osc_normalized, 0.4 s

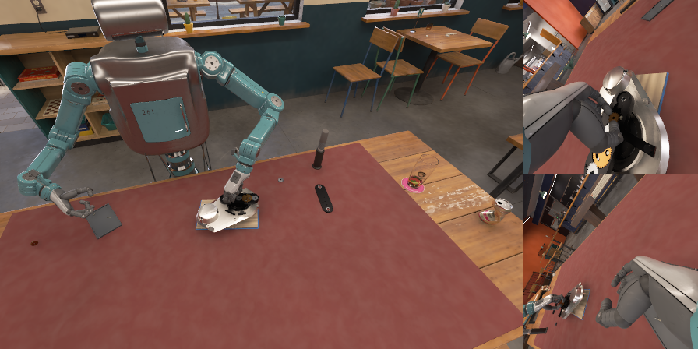R 399 -272 156, -5 99 -11, 88 -1 -48, 17, tips 17 24 106, 17 70 108, 7 43 74. L 467 219 68, 1 1 -100, -64 77 0, 7, tips 17 -31 107, 18 -62 108, 7 -45 63. Base. Camera 1103 136 850, -67 21 -71, 29 96 1

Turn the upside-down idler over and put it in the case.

[0.000, 0.000, 0.000, 0.000, 0.000, 0.000, 0.63, 0.000, 0.000, 0.000, 0.000, 0.000, 0.000, 0.000, 0.000, 0.000, 0.000, 0.000, 0.000, 0.000, 0.000, 0.000, 1.00, 0.000, 0.000, 0.000, 0.000, 0.000, 0.000, 0.000, 0.000, 0.000, 0.000, 0.000, 0.000]
